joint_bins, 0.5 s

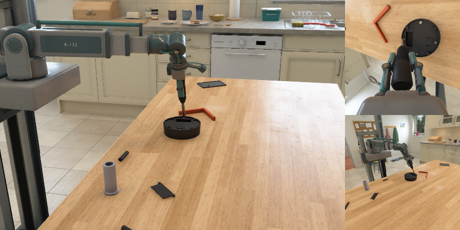R joints -15 88 48 48 26 -83 8, 582 246 187, -2 44 -90, 9 -90 -44, 33. Torso joints 685. Base. Camera 945 -1278 674, -24 90 -36, 97 25 -2

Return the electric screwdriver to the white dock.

139 152 122 122 122 100 129 2 128 128 128 128
